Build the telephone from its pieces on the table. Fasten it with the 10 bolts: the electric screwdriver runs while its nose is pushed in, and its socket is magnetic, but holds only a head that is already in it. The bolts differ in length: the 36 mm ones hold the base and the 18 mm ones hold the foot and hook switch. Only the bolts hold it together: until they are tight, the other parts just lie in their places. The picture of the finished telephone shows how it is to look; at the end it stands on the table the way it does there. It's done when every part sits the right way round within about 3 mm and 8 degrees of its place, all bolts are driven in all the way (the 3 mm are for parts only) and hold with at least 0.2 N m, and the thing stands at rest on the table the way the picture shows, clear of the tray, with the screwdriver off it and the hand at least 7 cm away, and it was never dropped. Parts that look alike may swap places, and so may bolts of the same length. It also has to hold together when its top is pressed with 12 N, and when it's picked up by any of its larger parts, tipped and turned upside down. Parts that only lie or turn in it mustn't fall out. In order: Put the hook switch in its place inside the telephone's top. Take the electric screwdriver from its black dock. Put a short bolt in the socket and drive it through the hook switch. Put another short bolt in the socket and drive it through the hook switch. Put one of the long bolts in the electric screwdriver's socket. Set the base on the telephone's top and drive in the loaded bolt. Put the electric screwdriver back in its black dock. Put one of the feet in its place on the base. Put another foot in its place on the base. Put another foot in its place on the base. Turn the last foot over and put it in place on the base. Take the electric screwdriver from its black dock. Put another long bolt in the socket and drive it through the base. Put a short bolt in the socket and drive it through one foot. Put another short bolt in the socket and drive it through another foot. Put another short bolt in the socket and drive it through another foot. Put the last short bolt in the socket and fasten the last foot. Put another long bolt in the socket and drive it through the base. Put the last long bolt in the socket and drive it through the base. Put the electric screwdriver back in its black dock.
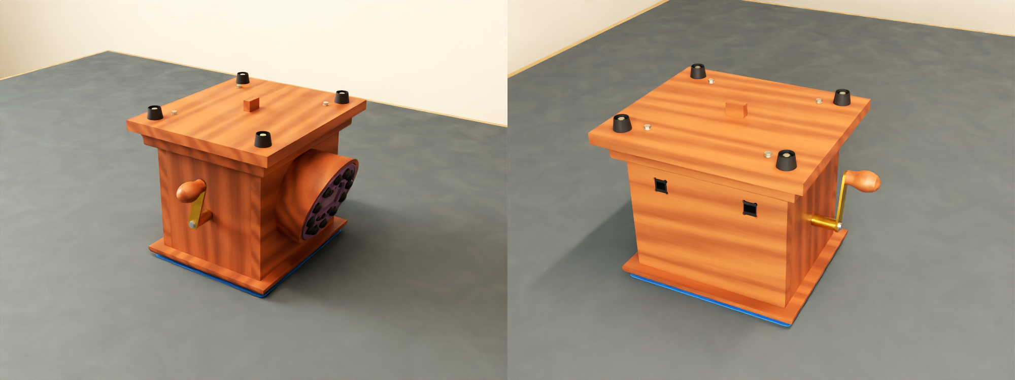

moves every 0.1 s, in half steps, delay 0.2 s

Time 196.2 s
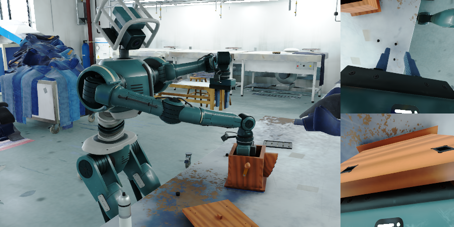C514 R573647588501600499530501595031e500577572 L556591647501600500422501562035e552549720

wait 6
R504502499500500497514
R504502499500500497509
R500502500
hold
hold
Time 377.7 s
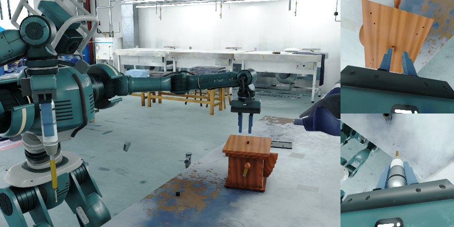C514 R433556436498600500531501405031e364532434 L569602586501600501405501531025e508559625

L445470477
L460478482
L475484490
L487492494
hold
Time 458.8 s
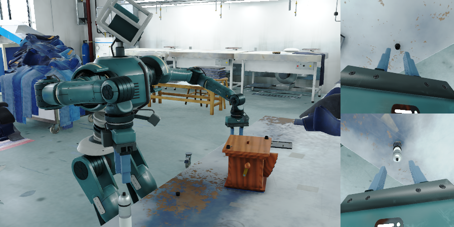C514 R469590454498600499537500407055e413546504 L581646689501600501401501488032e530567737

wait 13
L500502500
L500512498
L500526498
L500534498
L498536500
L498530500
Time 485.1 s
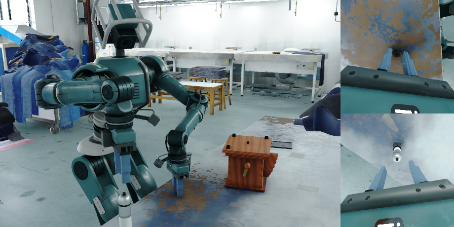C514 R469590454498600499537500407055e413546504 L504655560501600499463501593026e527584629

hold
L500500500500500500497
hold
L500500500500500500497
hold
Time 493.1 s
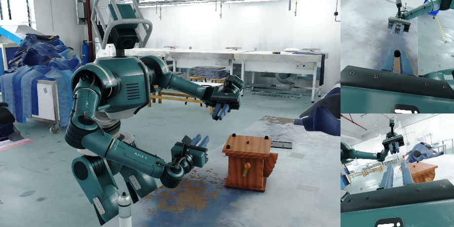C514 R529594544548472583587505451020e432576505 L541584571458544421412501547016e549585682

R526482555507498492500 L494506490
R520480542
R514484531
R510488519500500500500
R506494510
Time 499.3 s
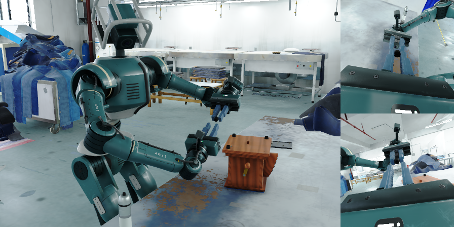C514 R538589560543461581589500454020e445582510 L540585568459543420411501546016e549587680

R509486524
R511484529
R511488525
R509492517
R506496510
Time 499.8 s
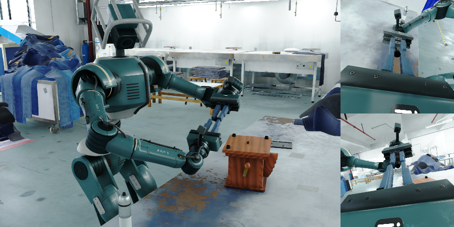C514 R540586565542461581589500454020e446582510 L540585568459543420411501546016e549587680

R505496507
R504496505
hold
R502498504
hold
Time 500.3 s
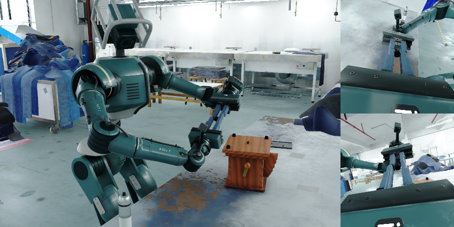C514 R541585567543461581589500454021e447582511 L540584568459543420411501546016e549586680

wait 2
R498500499
R498502496
R498504496
R499502497
hold
R500500500500500500497
hold
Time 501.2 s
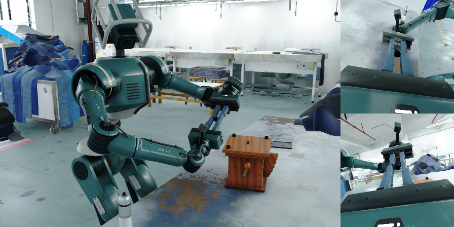C514 R541585566543461581589500454020e447582511 L540585568459543420411501546016e549587680

R500500500500500500497 L500500500
hold
R500500500500498500497
hold
hold
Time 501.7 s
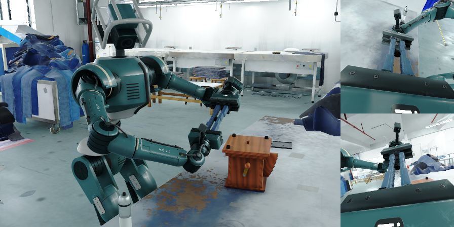C514 R541585566543461581589500454015e447582511 L540585568458543420411501546016e549587680

hold
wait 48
L500500500500500500516
hold
hold
hold
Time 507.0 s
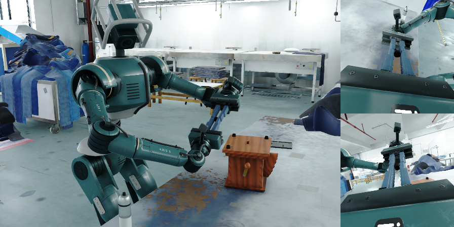C514 R541585566542461582589500454014e447582511 L540585568459543420411501546022e549587680

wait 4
R498500499 L501500503
R498502496 L505496507
R495502493 L511490518
R493504484 L517484531
R488502477497500501500 L522480545504500498500
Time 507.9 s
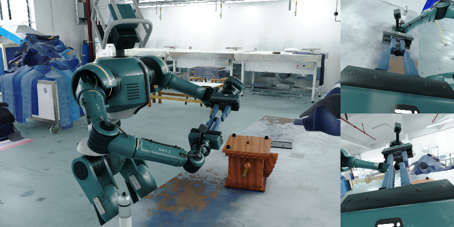C514 R541586566542461582589500454014e447582511 L540584569459543420411500546032e549586680

R487500467494500503500e484478488 L529482565510502494500
R484494463485498505500 L530486584518504489500
R486494464471494511500 L523496596527506481500
R490498469458490517500 L516508604537506475500
R497504477445488523500 L511520604547508472500
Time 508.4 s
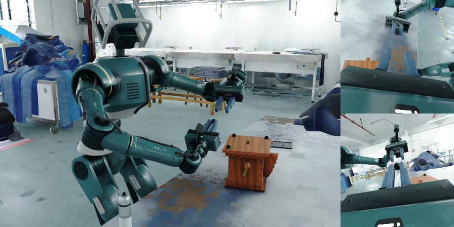C514 R537585558542468585589499455014e444578509 L547580585460552425412501548032e550581690

R503512483437488526500 L510528606551508467500
R505516484432488525500e518410497 L509532612556510463500
R503518483432488525500 L509530616558510464500
R502516480429484523500 L511528617558510464500
R501518478427482522500 L510526610554508467500
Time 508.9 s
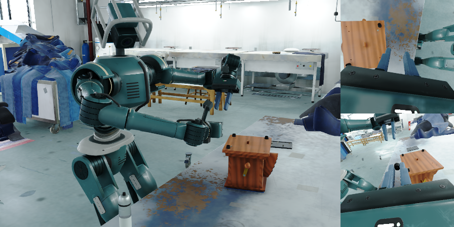C514 R537587552534524591594498466014e444559505 L550586613476587457417504555032e551568703

R502514476424480519500e549414531 L511518589544506472500
R502512473425478514500 L508512565533506480500e497470517
R503508471424474511500 L506508545524504486500
R504508470430470508500 L503504527514502492500e498476508
R505508468432464505500 L502504513507502495500
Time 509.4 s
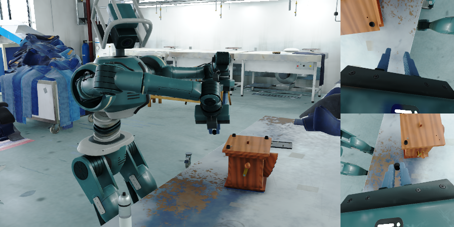C514 R538590546512580559599497485014e455538511 L553590637498600495421502561032e550560709

R505504471440456500500
R507500472449448496500 L498500499
R508500475459442495500e519476527
R509500477472436493500
R510500483482434494500
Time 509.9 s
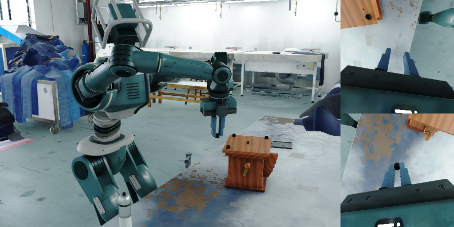C514 R539591538499600509597499525014e465525522 L553591639501600500421501562032e549557710

R508500486490440497500
R506500490497454498500
R504500493500468500500
R502500497500482500500
R501500498500492500500e501494503
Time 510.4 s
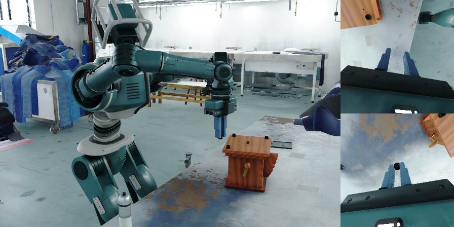C514 R542591535502600498573500569014e467525523 L553591639501600500421501562032e549557710

hold
hold
hold
hold
B500502502
B501508507
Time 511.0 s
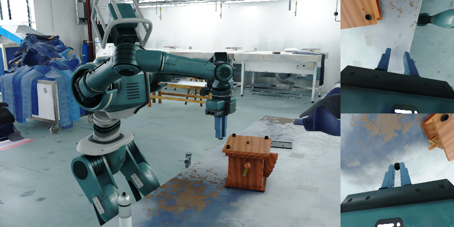C514 R542591534502600498568500573014e467525524 L553591639501600500421501562032e549557710

B502516515
B503524522
B503529527
B504532530
B504531529
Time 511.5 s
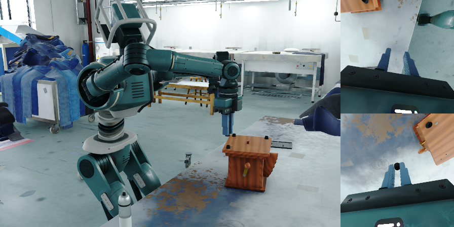C514 R551591545502600498565500576014e475525529 L556591651501600500419501558032e550557719

B503528526
B502522521
B502515514
hold
hold
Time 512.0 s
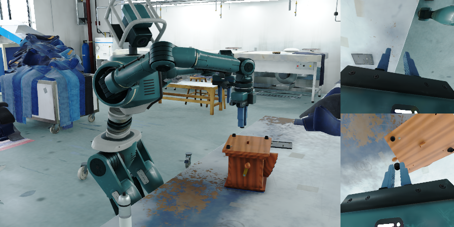C514 R567591569502600498558501582014e493525546 L563591674501600500414501550032e549557742

hold
hold
hold
hold
hold
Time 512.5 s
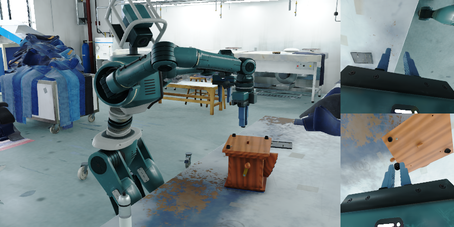C514 R567591569502600498557500582014e495525548 L563591675501600500413501550032e549557744

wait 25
R507504498500502500500
R518510497500506500500
R535520492500514500500
R550528489500520500500
R561538484500524500500
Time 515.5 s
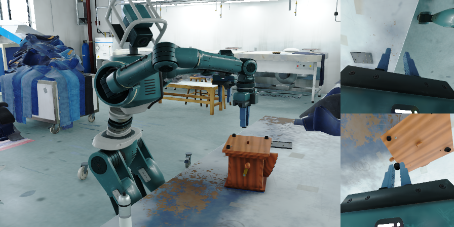C514 R569592569502600498559500581014e496526549 L563591675501600500413501550032e549557744

R565544483500524500500
R558544485498520499500
R546538490498516499500
R528526494498510499500
R512516497
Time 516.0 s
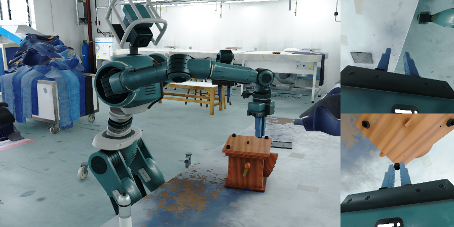C514 R584601565501600498573501568014e508537559 L563591675501600500413501550032e549557744

hold
hold
hold
R500500500500502500500
hold
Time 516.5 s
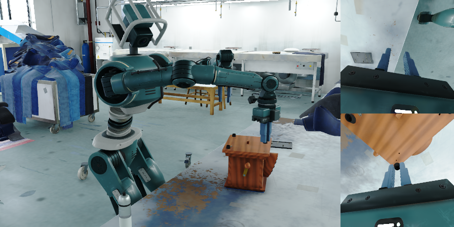C514 R587605564501600497576501565014e512541562 L563591675501600500413501550032e549557744

hold
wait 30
R500504500
R500512500
R497522500
R496528499
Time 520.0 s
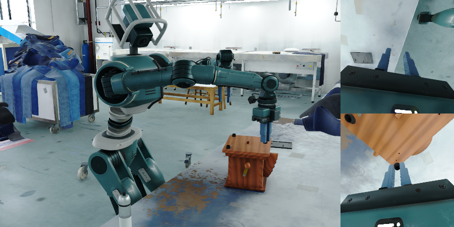C514 R587605564501600497577501564014e512541562 L563591675501600500413501550032e549557744

R496528499
R498526499
R498518499
R500512500
R500506500
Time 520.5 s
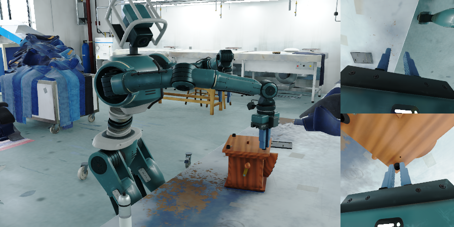C514 R586612564501600497577501564014e512544561 L563591675501600500413501550032e549557744

hold
hold
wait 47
R500502500500500500516
hold
hold
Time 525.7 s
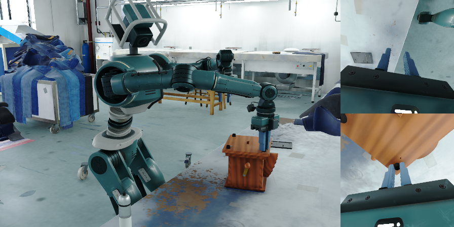C514 R586613564501600497577501564014e512545561 L563591675501600500413501550032e549557744

hold
hold
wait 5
R500496500
R500488500
R498480499
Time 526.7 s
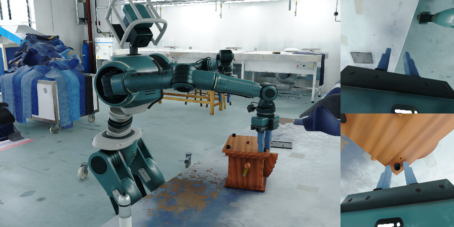C514 R586613564501600497577501564030e512545561 L563591675501600500413501550032e549557744

R491472493500502500500
R481466485500506500530
R467464471500514500500e467460464
R454468458500520500500
R441472443502526501500
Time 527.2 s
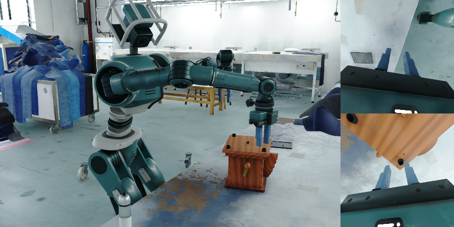C514 R584607562501600497579501562038e509541558 L563591675501600500413501550032e549557744

R431480435502530501500e434480429
R425484427500532500500
R425486427500532500500
R426488429500532500500e425498443
R426488429502534501500
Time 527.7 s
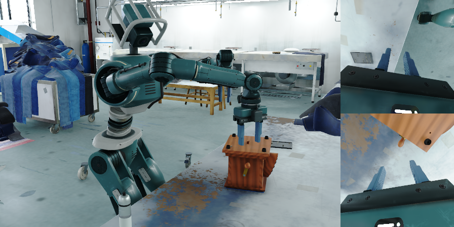C514 R567601546501600497592500540060e494533542 L563591675501600500413501550032e549557744

R423486426502534501500
R422486428500534500500
R419488428499534502500e417518460
R417486424499534502500
R419486422502534501500
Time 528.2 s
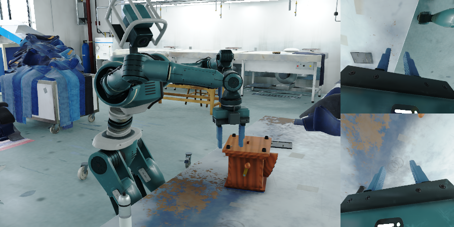C514 R547597527501600497599500511060e473532529 L563591675501600500413501550032e549557744

R423486423500534500500
R422486425499534502500
R423484426499534502500
R426486429500532500500e442526490
R431488432500532500500
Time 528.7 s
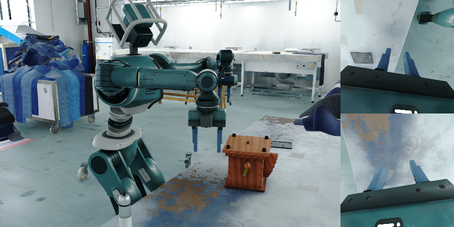C514 R525594507499600497598500480060e453538522 L563591675501600500413501550032e549557744

R428488430499532502500
R423484426499534502500
R422484428500534500500
R419486428500534500500
R422488428500534500500
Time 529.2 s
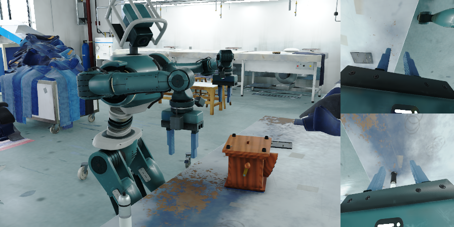C514 R506590488499600498587500451060e439543521 L563591675501600500413501550032e549557744

R423486426499534502500
R422486425500534503500
R422486425499532502500
R427492432500530500500
R433498436500528500500
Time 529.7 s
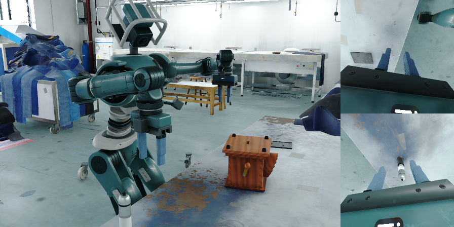C514 R485586469498600499568501427060e432547521 L563591675501600500413501550032e549557744

R447508448499524502500
R464518461499516502500
R479528475499510502500
R487532487
R494528495
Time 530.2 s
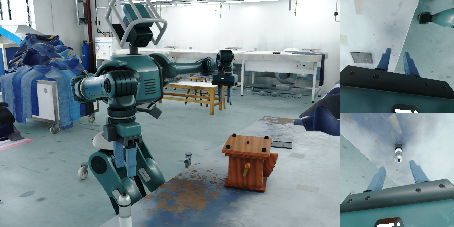C514 R470588455498600500552501414060e434546521 L563591675501600500413501550032e549557744

R498518499
R501508498
hold
hold
hold
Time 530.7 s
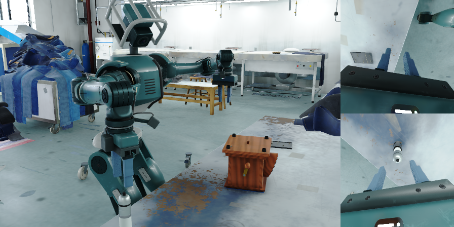C514 R469593454497600499551501414060e434547521 L563591675501600500413501550032e549557744

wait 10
R500504500
R502516501
R502532501
R502548501
R502560501
R500570500
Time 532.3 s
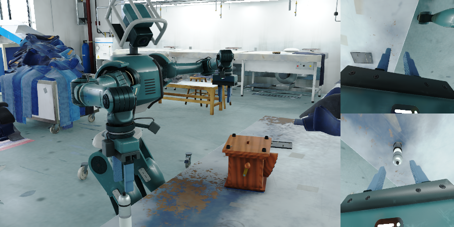C514 R469597454497600499551501414060e434548521 L563591675501600500413501550032e549557744

R500572500
R500570500
R500562500
R500548500
R502532501
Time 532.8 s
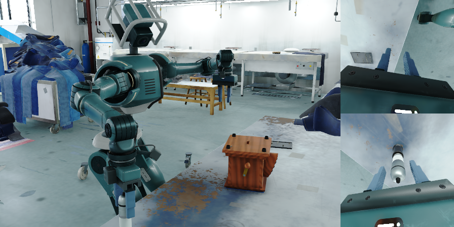C514 R469615454497600499551501414060e433552520 L563591675501600500413501550032e549557744

R502518501
R500512500
hold
hold
hold
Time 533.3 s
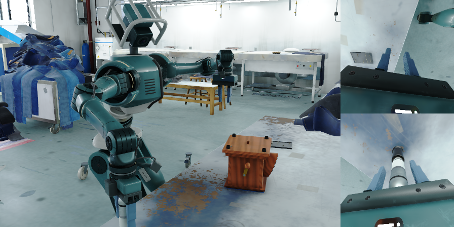C514 R469622454497600499551501414060e435554520 L563591675501600500413501550032e549557744

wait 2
R498502499500502500460
R498502499500502500460
R499502502500500500460
R499502502500500500460
R500502500500500500460
hold
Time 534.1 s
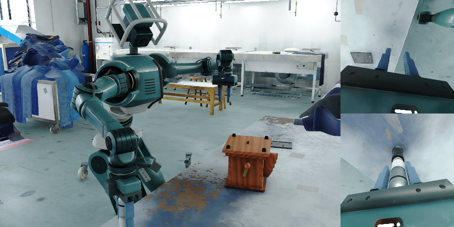C514 R469622454497600499550500414035e434554520 L563591675501600500413501550032e549557744

hold
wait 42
R496498502
R496490502
R497476500
R497458500
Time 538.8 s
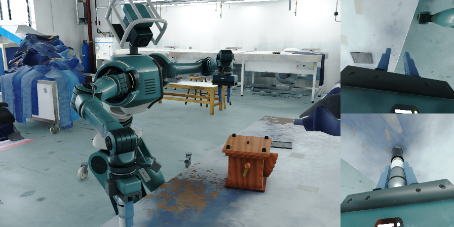C514 R470622454498600498550500414031e434554520 L563591675501600500413501550032e549557744

R500440500
R500426500
R502416501
R503412505
R507410511
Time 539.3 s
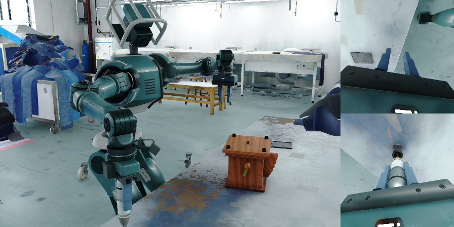C514 R469608454497600499550500414031e432552521 L563591675501600500413501550032e549557744

R509414517
R514414527e498478503
R521412532
R529412541
R533420552
